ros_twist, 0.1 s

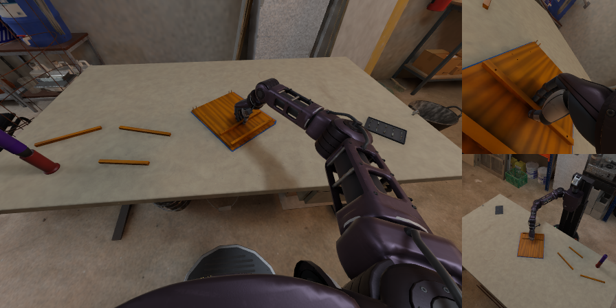R 653 -92 26, 1 -1 -100, 78 62 0, 17, tips 12 22 105, 18 52 106, 3 52 105, -10 50 102, -24 48 92. Base. Head -4 53. Camera 126 -8 481, 61 -5 -79, -8 -100 0

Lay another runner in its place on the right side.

twist: {linear: {x: -0.006, y: 0.000, z: 0.078}, angular: {x: 0.00, y: 0.00, z: 0.00}}
gripper: {position: 0.026}
thumb: {thumb_x: 0.000, thumb_y: 0.000, thumb_z: 0.000}
index: {index_x: 0.000, index_y: 0.000, index_z: 0.000}
middle: {middle_x: 0.000, middle_y: 0.013, middle_z: -0.001}
ring: {ring_x: 0.000, ring_y: 0.033, ring_z: 0.008}
little: {little_x: 0.000, little_y: 0.000, little_z: 0.000}
cmd_vel: {linear: {x: 0.000, y: 0.000}, angular: {z: 0.00}}
head: {pan: 0.00, tilt: 0.00}
